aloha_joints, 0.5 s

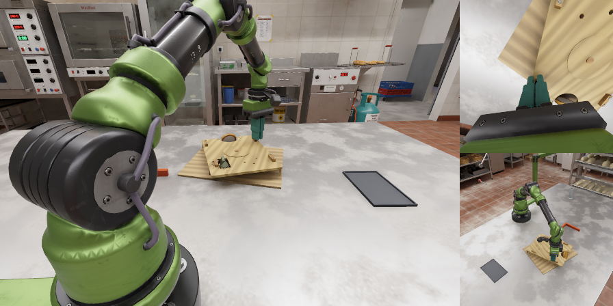R joints 27 52 5 63 -26 77 -79, 503 -234 59, 0 0 -100, -57 82 0, 6. Camera -174 -122 314, 90 -2 -43, -3 -100 -1
[0.476, 0.916, 0.083, 1.092, -0.457, 1.342, -1.372, 0.07]

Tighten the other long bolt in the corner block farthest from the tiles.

[0.391, 0.907, -0.067, 1.109, -0.321, 1.329, -0.638, 0.07]
